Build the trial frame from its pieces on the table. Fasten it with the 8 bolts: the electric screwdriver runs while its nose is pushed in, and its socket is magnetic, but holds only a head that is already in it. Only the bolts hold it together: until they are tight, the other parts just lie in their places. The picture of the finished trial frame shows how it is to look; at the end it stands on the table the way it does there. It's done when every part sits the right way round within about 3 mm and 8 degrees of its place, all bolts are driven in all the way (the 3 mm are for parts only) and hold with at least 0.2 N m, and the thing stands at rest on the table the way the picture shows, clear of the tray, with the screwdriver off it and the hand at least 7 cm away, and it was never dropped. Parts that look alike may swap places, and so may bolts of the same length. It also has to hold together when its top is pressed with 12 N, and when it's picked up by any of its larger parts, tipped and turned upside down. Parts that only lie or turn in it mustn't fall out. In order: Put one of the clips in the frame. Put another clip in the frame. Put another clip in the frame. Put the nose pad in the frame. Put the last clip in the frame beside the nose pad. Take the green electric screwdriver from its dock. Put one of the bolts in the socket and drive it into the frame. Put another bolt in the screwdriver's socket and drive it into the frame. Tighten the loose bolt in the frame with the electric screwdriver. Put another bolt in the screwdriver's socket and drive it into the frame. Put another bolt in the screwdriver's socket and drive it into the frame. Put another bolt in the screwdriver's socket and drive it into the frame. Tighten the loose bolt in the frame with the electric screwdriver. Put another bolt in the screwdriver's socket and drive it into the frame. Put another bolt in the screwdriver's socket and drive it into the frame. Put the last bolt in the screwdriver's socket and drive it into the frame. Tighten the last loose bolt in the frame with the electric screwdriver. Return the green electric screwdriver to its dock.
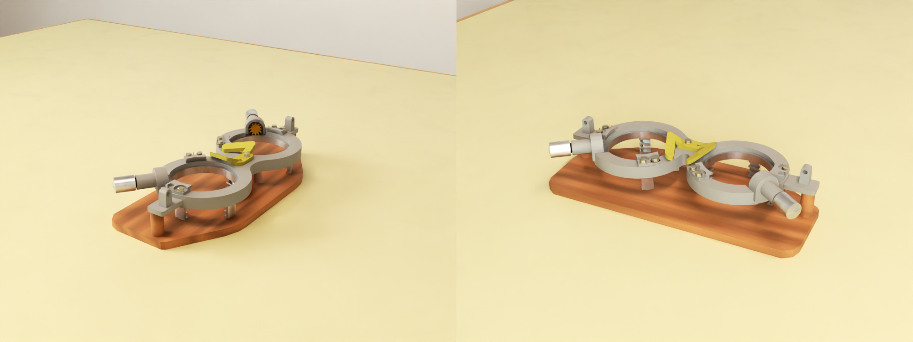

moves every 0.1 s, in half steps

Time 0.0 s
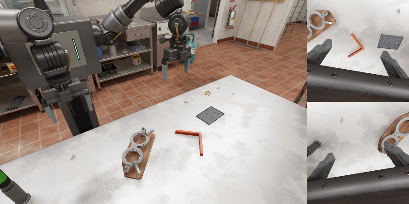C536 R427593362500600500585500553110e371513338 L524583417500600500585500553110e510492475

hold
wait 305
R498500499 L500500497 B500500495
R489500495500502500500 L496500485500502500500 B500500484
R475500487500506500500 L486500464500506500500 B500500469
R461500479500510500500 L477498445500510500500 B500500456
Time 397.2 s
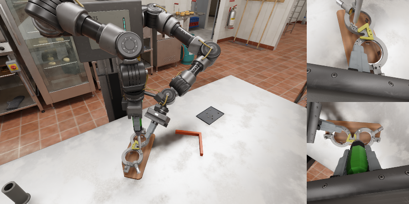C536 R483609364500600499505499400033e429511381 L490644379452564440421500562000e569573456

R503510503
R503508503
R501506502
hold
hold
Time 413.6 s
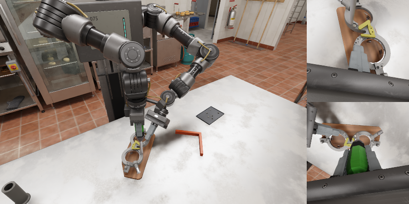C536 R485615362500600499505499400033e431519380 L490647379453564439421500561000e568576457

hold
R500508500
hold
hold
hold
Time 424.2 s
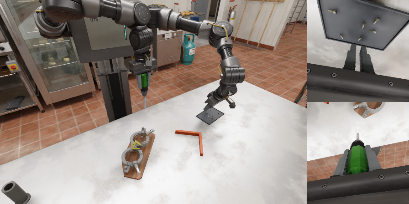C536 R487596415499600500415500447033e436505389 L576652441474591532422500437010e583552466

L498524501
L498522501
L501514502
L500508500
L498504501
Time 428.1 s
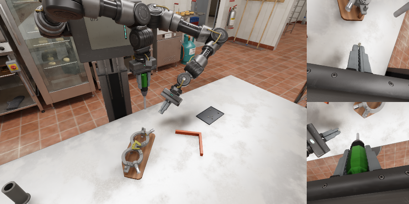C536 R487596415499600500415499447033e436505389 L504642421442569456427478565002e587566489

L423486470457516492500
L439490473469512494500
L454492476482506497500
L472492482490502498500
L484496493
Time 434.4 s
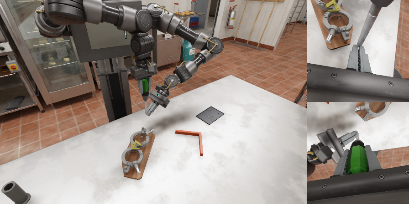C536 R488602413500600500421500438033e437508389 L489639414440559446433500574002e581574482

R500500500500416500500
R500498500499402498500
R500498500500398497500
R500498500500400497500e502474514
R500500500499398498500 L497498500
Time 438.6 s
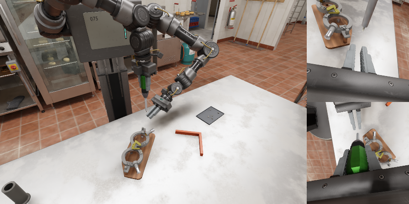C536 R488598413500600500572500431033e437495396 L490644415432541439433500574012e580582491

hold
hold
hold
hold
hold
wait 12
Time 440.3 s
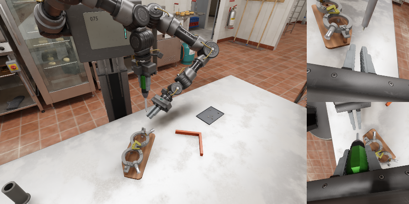C536 R488598413500600500572500431033e437495396 L490644415432541439433500574012e580582491

hold
hold
hold
hold
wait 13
R499498498
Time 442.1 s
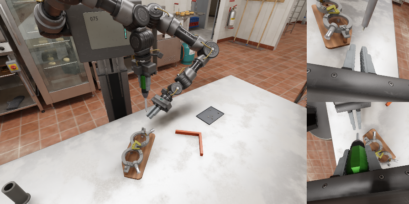C536 R488598413500600500572500431033e437495396 L490644415432541439433500574012e580582491

R496498495500506500500 L503500503
R493500488500514500500 L507498505
R490506475500526500500 L509490505500500497500
R486510462500542500500 L510480500502502496488
R483514449500556500500e480516473 L511470488503504495500e516466484
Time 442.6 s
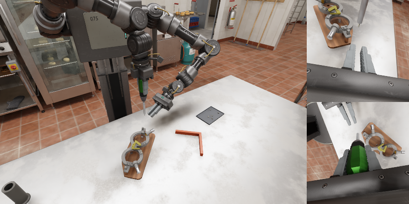C536 R486599407500600500552500415033e435497392 L493641416432542440434500575012e581580492

R480520441500564500500 L510462474505506493500
R480522444500560500500 L506464454508508491500
R480526451498554501500 L502470436510510487500
R486524465498540501500 L501482423511510485500
R493520480500524500500 L501496416511510485500
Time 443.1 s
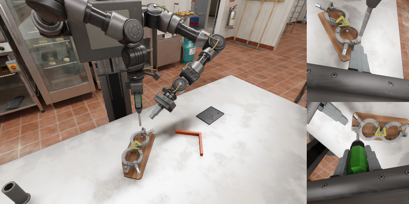C536 R481606394500600500507500400033e429504384 L494634400433554449440501580000e582570478

R498514491500512500500 L498512416510510487500
R499508498 L496522420510510487500
R498502501 L489530431509508490500
L484534446506506492500
R500498500 L482532466503504495500
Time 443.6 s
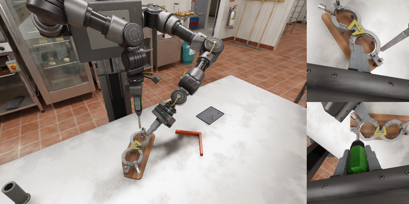C536 R481609393499600500504500400033e429506383 L492640383435563459446499584000e572568456

L484524477
L488516489
L492510496
hold
hold
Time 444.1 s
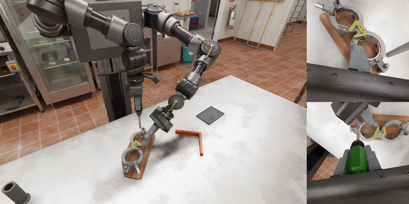C536 R481609393499600500504500400033e429507383 L489645379435564459447500585000e568570452

hold
hold
hold
hold
hold
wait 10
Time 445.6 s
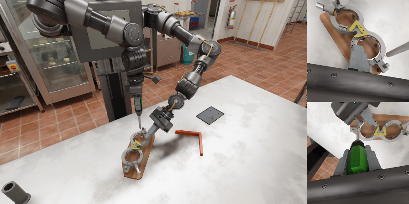C536 R481609393499600500504500400033e429507383 L489644379435564459447500585000e568570452

hold
hold
hold
hold
hold
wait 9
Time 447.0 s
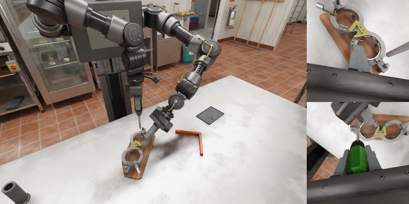C536 R481609393499600500504500400033e429507383 L489644379435564459447500585000e568570452

hold
hold
hold
hold
hold
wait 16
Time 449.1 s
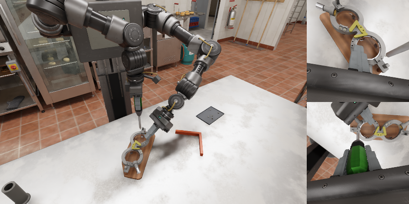C536 R481609393499600500504500400033e429507383 L489644379435564459447500585000e568570452

hold
hold
hold
hold
hold
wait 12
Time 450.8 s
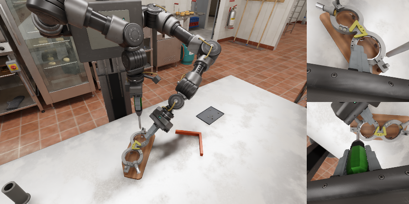C536 R481609393499600500504500400033e429507383 L489644379435564459447500585000e568570452

hold
hold
hold
hold
hold
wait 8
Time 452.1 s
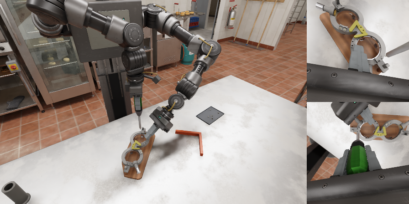C536 R481609393499600500504500400033e429507383 L489644379435564459447500585000e568570452

hold
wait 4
R500500500
R501504502
R503510503
R503512503
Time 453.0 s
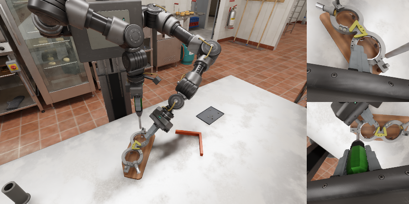C536 R482610393499600500504500400033e430508383 L489644379435564459447500585000e568570452

R501510502
R500504500
hold
hold
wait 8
R500500500
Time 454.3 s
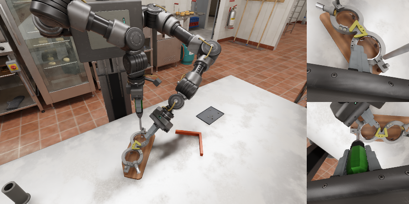C536 R482612394499600500504500400033e431509383 L489644379435564459447500585000e568570452

hold
R498500501
R498500501
R500502500
R500502500
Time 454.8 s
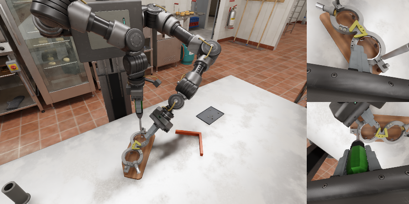C536 R482613393499600500504500400033e431510383 L489644379435564459447500585000e568570452

hold
R500500500
R500502500
hold
R500500500
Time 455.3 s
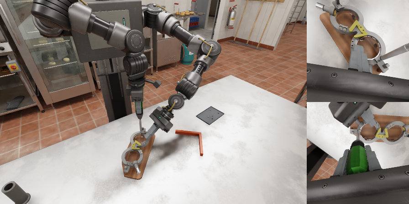C536 R482614393499600500504500400033e431510383 L489644379435564459447500585000e568570452

R500500500
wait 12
R501498502
hold
hold
hold
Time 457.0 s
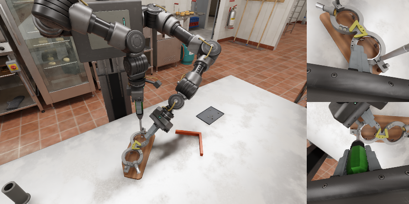C536 R482614393499600500504500400033e431511383 L489644379435564459447500585000e568570452

R498498501
R496498501
R497496500
R499496498
hold
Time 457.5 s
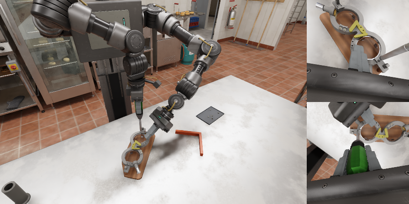C536 R482614393500600500504500400033e431510383 L489644379435564459447500585000e568570452

R502498499
R503498500
hold
R500498503
hold
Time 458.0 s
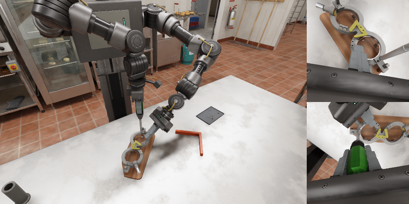C536 R482614393499600500504500400033e431511383 L489644379435564459447500585000e568570452

R498500501
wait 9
R498500501
hold
R498498501
hold
hold
hold
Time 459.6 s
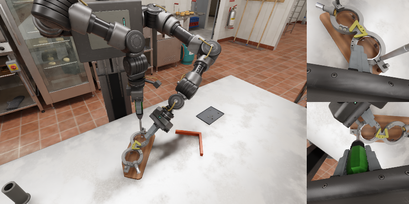C536 R482614393500600500504500400033e431511383 L489644379435564459447500585000e568570452

hold
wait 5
R500498500
hold
R502498499
hold
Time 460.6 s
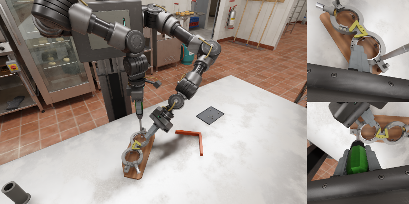C536 R482614393499600500504500400033e431511383 L489644379435564459447500585000e568570452

hold
R500498503
R497498503
hold
R496498498
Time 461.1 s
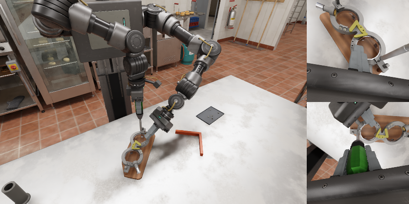C536 R482614393500600500504500400033e431511383 L489644379435564459447500585000e568570452

hold
R499498498
hold
hold
R500498500
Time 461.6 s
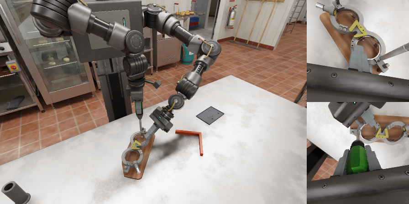C536 R482614393500600500504500400033e430511383 L489644379435564459447500585000e568570452

hold
R500500500
hold
R500498500500500500500
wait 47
R500500500 L500502500
R498504501 L500504500
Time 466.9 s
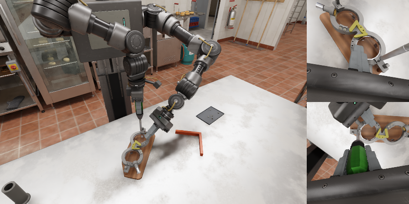C536 R482614393500600500504500400033e431511383 L489645379435564459447500585000e568571452

R498506501 L500508500
R498510501 L501510502
R500508500500500500500 L501510502
L500508500
L500506500
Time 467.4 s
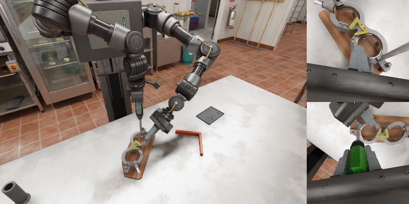C536 R482615393500600500504500400033e431511383 L489647379435564459447500585000e567572452

R498506501 L500506500
R500506500 L500508500
L500510500
hold
L500512500
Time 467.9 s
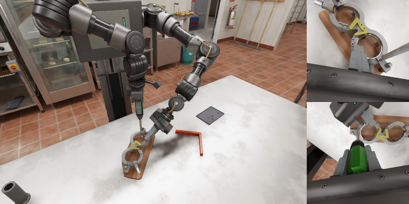C536 R482615393500600500504500400033e431511383 L489647379435563459447500585000e567572453

L501512502
hold
hold
hold
hold
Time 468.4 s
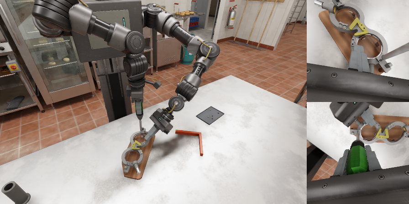C536 R482615393500600500504500400033e431512383 L489647379434563459447500585000e567572453

hold
hold
hold
hold
hold
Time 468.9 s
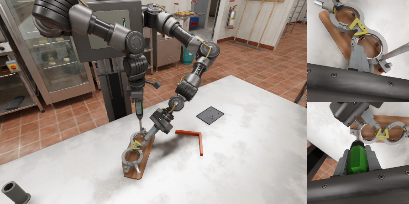C536 R482615393500600500504500400033e431512383 L489647379434563459447500585000e567572453

hold
hold
hold
hold
hold
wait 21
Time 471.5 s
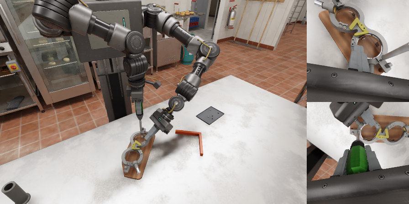C536 R482615393500600500504500400033e431512383 L489647379434563459447500585000e567572453

hold
hold
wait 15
R500506500
R499510498
hold
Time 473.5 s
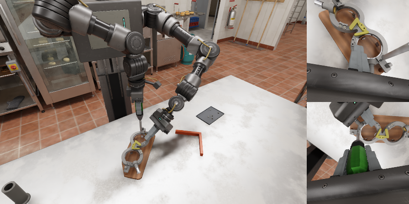C536 R482615393500600500504500400033e431512383 L489647379434563459447500585000e567572453

hold
R502508499
hold
hold
R500510500
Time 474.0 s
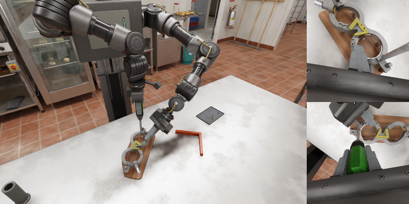C536 R482615393500600500504500400033e431512383 L489647379434563459447500585000e567572453

hold
hold
hold
hold
hold
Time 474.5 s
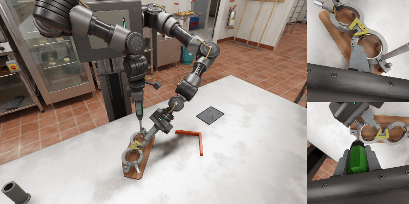C536 R482615393500600500504500400033e431512383 L489647379434563459447500585000e567572453

hold
hold
hold
hold
R500510500
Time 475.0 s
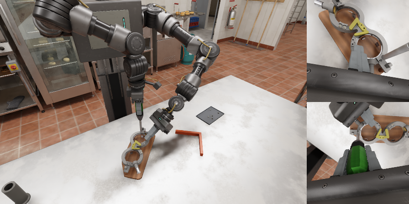C536 R482616393500600500504500400033e431512383 L489647379434563459447500585000e567572453

hold
hold
hold
R500508497
hold
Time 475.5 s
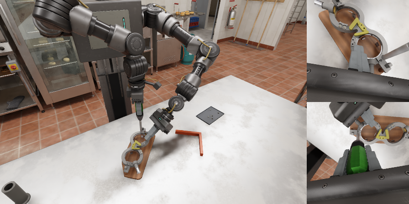C536 R482616393500600500505500400033e431512383 L489647379434563459447500585000e567572453

hold
hold
hold
hold
hold
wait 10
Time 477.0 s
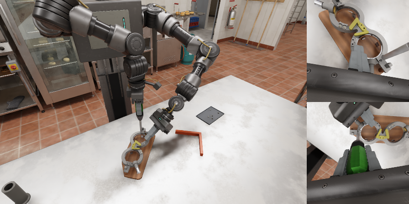C536 R482616393500600500504500400033e431512383 L489647379434563459447500585000e567572453

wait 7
R500506500
R500502500
R500498500
R500494500
R500492500
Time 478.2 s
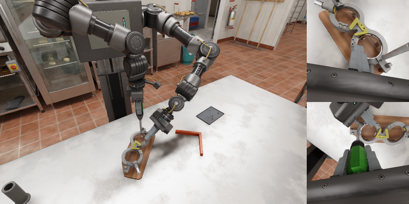C536 R482615393500600500504500400033e431512383 L489647379434563459447500585000e567572453

R499486498
R499484498
R500488500
R502492499 L503508503
R502490499 L507502505
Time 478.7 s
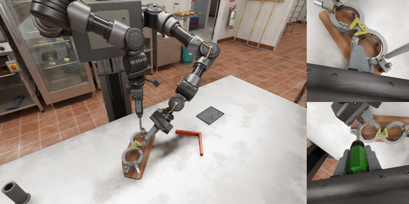C536 R482612394500600500504500400033e430510383 L489647379434563459447500585000e567572453

R501484504500508500500 L513492510504498499500
R502478512500518500500 L523482515507496499500
R505470525500532500500 L535476523514494501500
R507466536500544500500 L550480532523488502514
R507464546500560500500 L567490540535482505510
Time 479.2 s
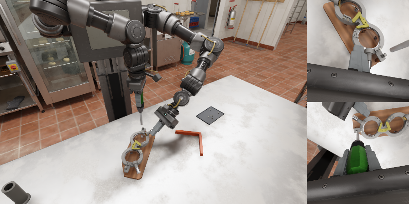C536 R483606398500600500481500402033e430507384 L497643384436567462442491581000e573567457

R509464552500570500500 L579498548545476504500
R511466554500574500500 L588504552551470505500
R509470552500572500500 L592506554555466504500
R509476545501560502500e517492517 L591508557557464500500
R508480532501548502500 L591508557556462498500
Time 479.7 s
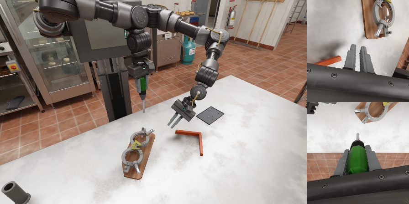C536 R486598411500600500426500432033e434505387 L521644398442579479424457549010e580559465

R506486523500534500500 L593508555555460494500
R504490515500520500500 L593508555553460492500e508470504
R501494507500508500500 L593508555552460491500
L594506557551458486500
L595506559551458483500
